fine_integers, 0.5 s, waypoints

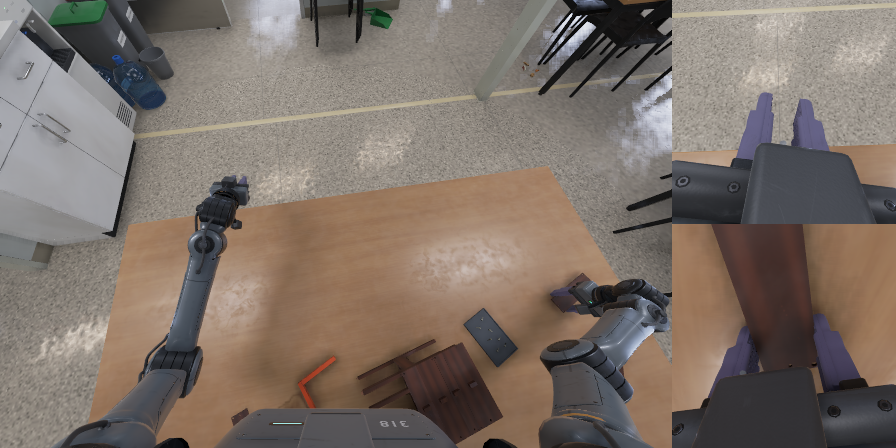R 263 -787 13, 0 0 -100, -85 -53 0, 50. L 621 316 206, 82 11 -57, 1 -99 -17, 22. Base. Head 0 68. Camera 217 0 830, 38 0 -93, 0 -100 0
26295,-78655,1325,27430,-15260,25,4981,62067,31647,20608,-26467,1019,-13714,2182,0,0,0,11,11862

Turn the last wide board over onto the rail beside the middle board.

26295,-78655,2525,27401,-15136,-37,3948,61268,30446,20408,-26478,1036,-14337,2182,0,2,-1,9,11862
